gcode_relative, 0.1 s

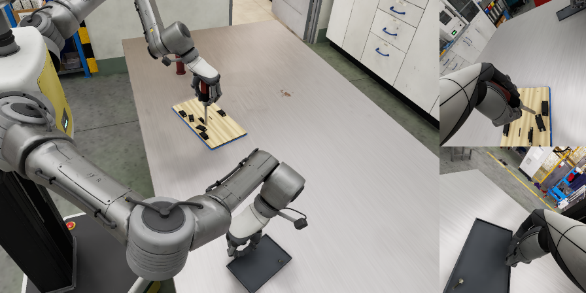R 518 -449 18, 1 -1 -100, -100 -10 -1, 0, tips 19 45 122, 20 57 123, 7 48 70, -11 45 62. L 568 74 151, -1 5 -100, -76 64 4, 20, tips 15 -30 134, 26 -65 134, 7 -66 135, -11 -47 60. Base. Camera 327 -848 794, 22 70 -67, 95 -30 0

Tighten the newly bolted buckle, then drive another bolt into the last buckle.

T1 G91 G1 X7.7 Y13.4 Z10.0 A2.7 B0.2 C-2.9 S0.1
T2 G91 G1 X0.0 Y0.0 Z0.0 A0.0 B0.0 C0.0 S4.2
